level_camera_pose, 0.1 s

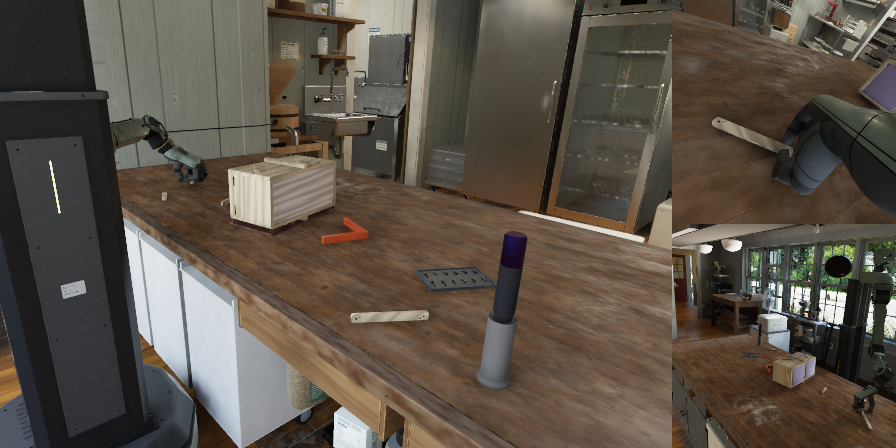R -538 418 1678, 0 97 25, 100 -1 5, 3, tips 22 39 128, 24 69 130, 8 53 81, -13 50 72. Base. Camera 425, 1 32 95, 100 -2 0
R365604670500597525600499505003t500500500i500500500m500500500r500500500 B500500500

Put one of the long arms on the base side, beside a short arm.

R366602670500597525600499505000t500503499i500497499
